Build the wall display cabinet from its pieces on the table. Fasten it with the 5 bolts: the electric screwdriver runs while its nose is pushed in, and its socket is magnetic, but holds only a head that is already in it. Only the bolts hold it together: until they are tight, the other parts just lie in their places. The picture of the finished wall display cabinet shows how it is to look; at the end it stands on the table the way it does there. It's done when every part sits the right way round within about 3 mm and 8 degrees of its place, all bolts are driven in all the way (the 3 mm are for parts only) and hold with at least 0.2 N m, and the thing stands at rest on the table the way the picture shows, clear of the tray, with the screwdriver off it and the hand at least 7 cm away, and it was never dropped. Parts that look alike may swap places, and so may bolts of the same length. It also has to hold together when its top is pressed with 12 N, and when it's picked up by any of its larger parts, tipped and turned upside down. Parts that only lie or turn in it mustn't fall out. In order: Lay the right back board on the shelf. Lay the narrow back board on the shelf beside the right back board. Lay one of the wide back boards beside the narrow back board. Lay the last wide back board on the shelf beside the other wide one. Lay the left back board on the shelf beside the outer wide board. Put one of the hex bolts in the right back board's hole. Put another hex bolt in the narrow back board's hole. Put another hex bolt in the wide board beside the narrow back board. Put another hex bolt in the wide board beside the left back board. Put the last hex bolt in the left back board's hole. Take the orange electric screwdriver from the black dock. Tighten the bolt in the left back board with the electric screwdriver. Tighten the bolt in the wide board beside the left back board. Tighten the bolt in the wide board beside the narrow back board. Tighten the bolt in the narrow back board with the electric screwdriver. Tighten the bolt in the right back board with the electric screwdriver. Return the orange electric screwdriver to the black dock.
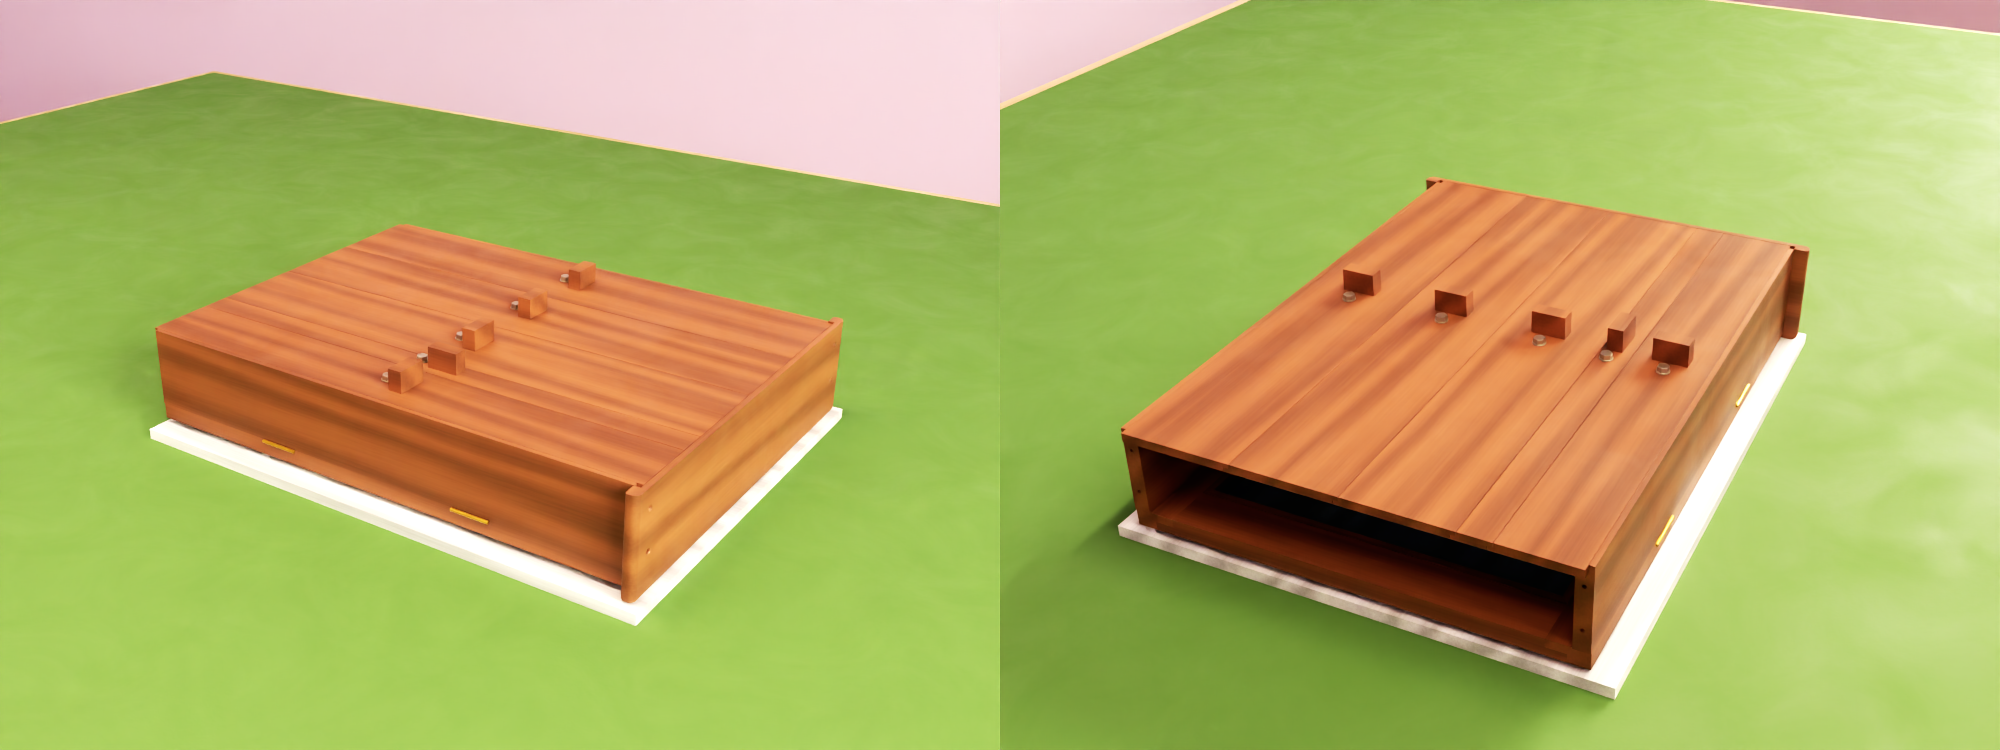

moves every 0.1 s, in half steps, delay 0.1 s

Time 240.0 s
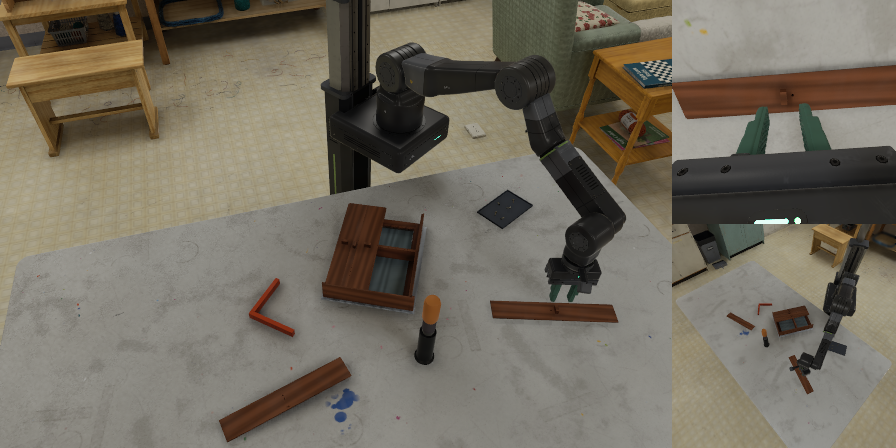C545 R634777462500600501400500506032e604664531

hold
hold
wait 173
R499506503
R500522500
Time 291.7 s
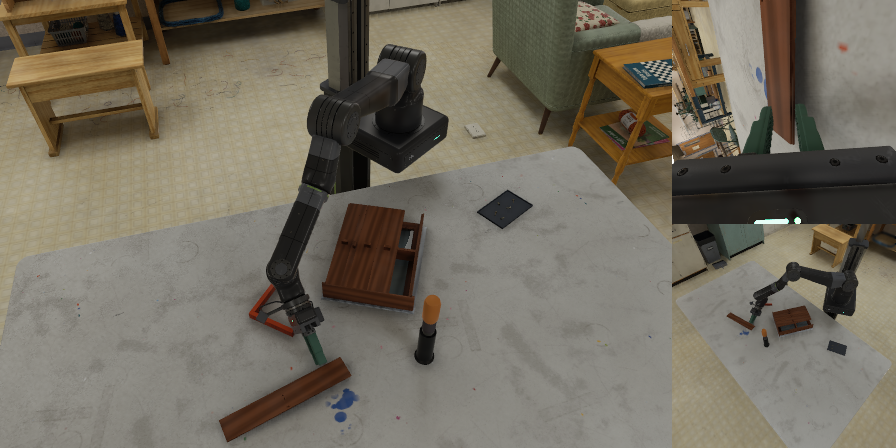C545 R485782421538557428473582551024e496678518

R509510488498500501493
R505504493
R503502496500500500487
R504498498
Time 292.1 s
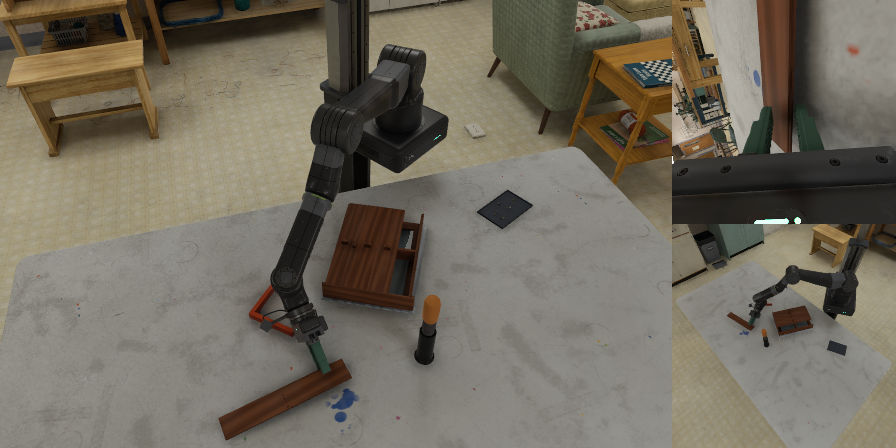C545 R487785418538557427473582550024e498682517

R504498498
hold
hold
R501496502500500500497
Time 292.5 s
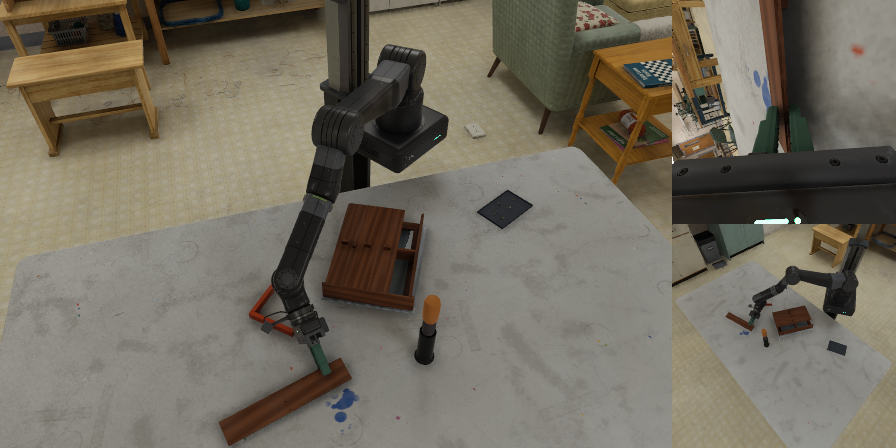C545 R488785417538557427473582550011e498683517

hold
R500500500
R500498500
R501498502
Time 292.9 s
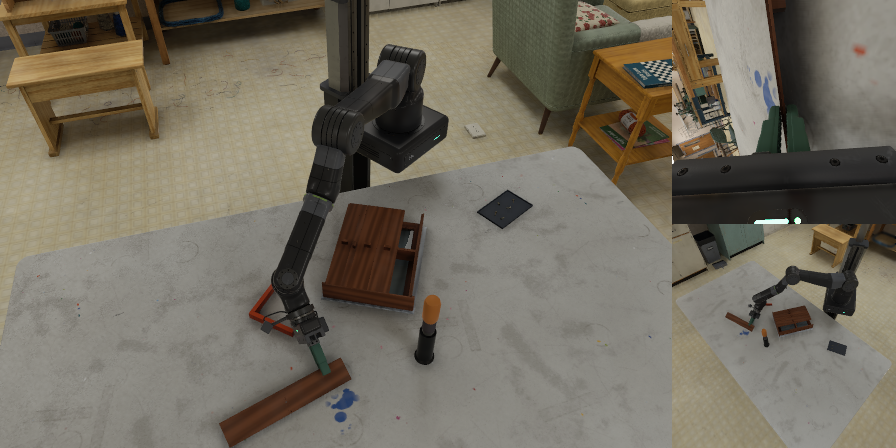C545 R488785417538557427473582550006e498683517

hold
hold
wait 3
R501498502500500500495
R504496500
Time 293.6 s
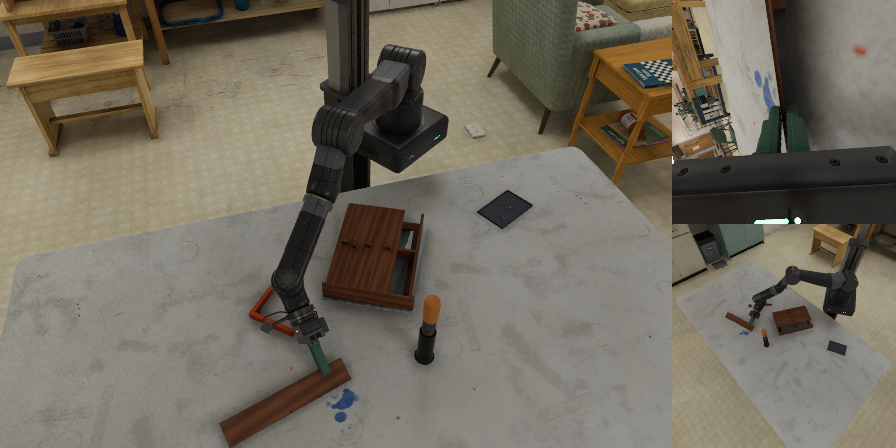C545 R488785417538557427473582550006e498683517

R506492499502502499500
R504492503
R502486504
R501482502
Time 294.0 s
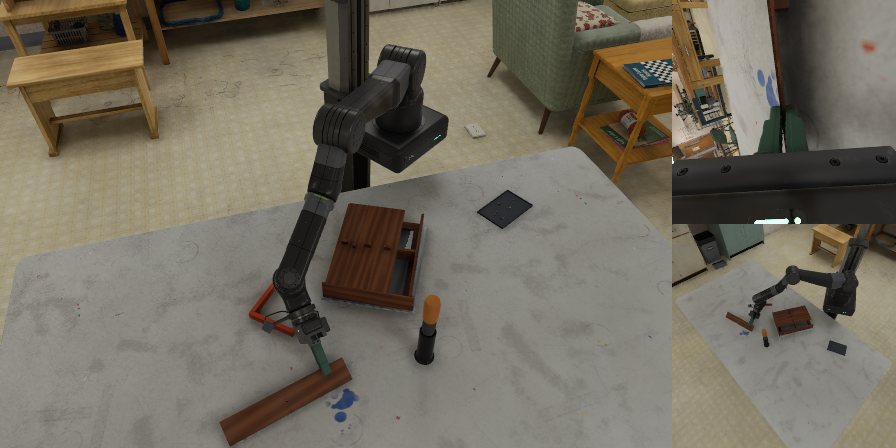C545 R488784416538557427473582551004e499682516

R501482502
R501488502
hold
hold
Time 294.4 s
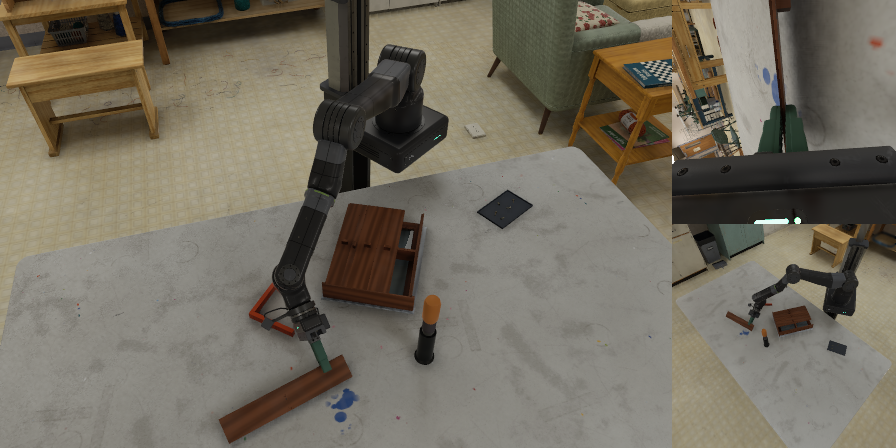C545 R488781417538557428474582551003e499679517

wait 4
R501494502
R501486502
R499474503501500502500
R496460509504498503500
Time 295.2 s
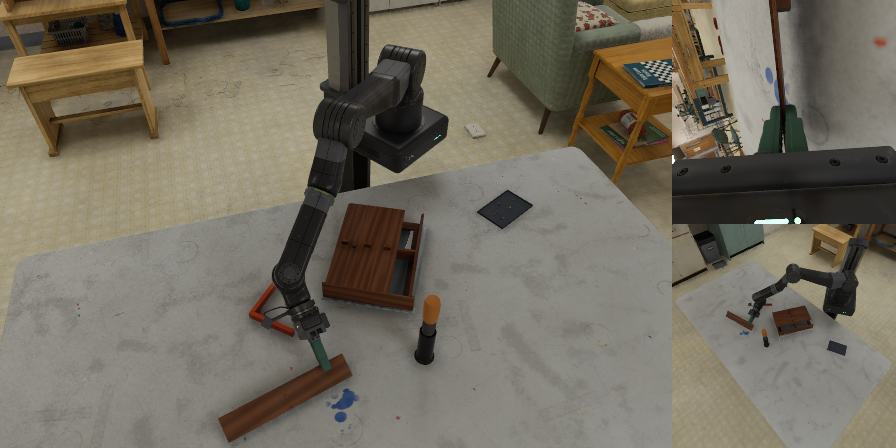C545 R488779417538558428474582551003e499678517

R492452523512496505500
R482458546526494511500
R473468567541490517500
R463482591554486523500
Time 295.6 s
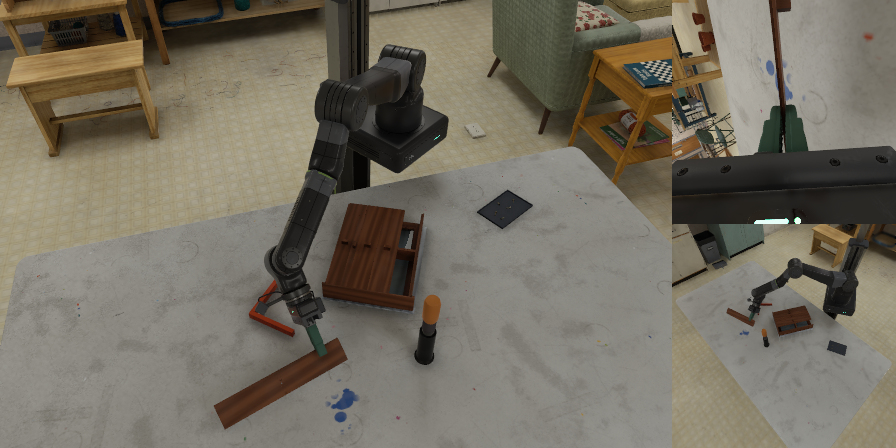C545 R485771424537569438468572561003e501668519

R455494606561486529500
R451496608563486532500
R450494609561486533500
R448494610558486537500
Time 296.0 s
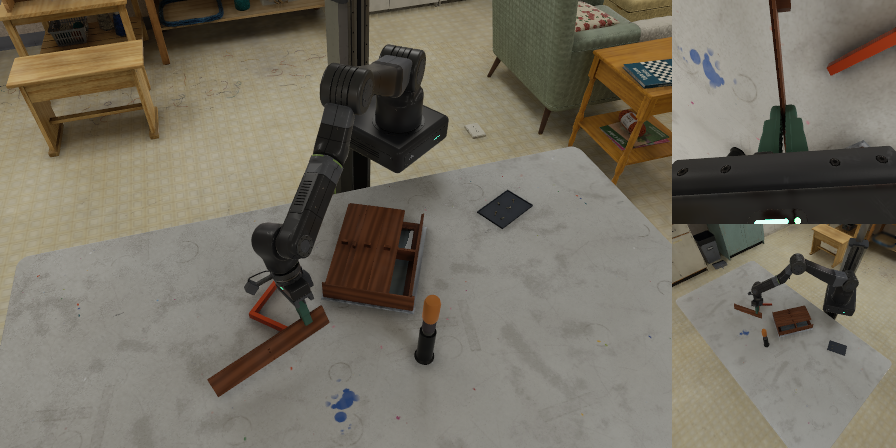C545 R475769446524594478449532580003e504659521

R445496609555484539500
R446498606551482540500
R445500605548480542500
R445500605544478544500
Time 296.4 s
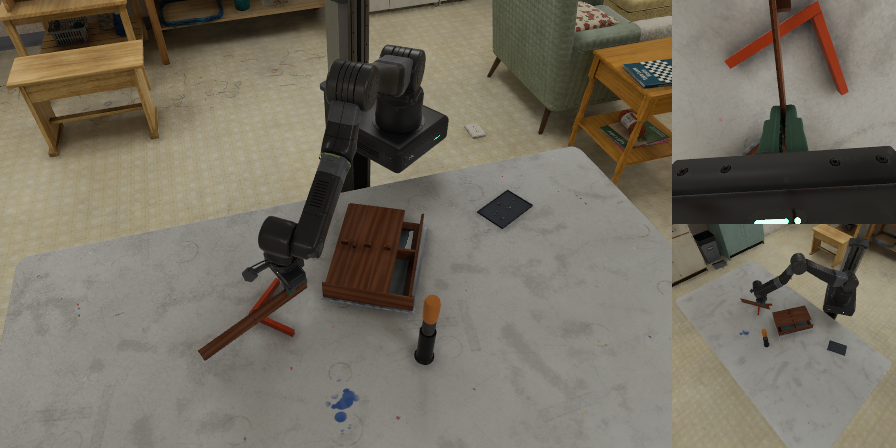C545 R463768469497598518437484576003e507656521

R445500605541476546500
R446502602535472545500
R446504597530468543500
R447506595525466543500
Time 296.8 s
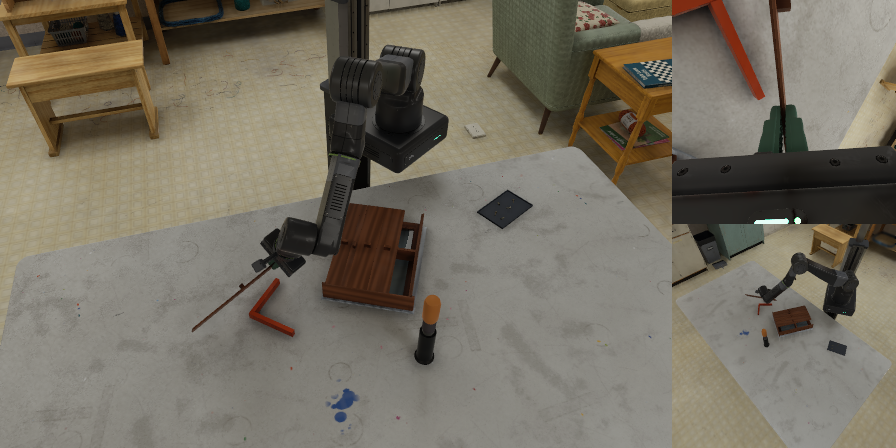C545 R451769490461583539437444554003e509655521

R450508588521464539500
R454512579515464533500
R462520564510468527500
R475526546505476518500
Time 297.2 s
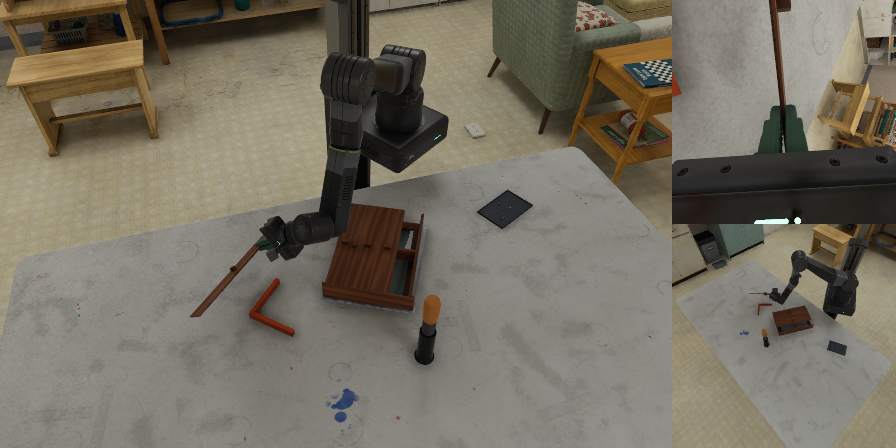C545 R440771508431563535444422529003e505654523

R486532528503484510500
R494534514
R498534505
R500530500
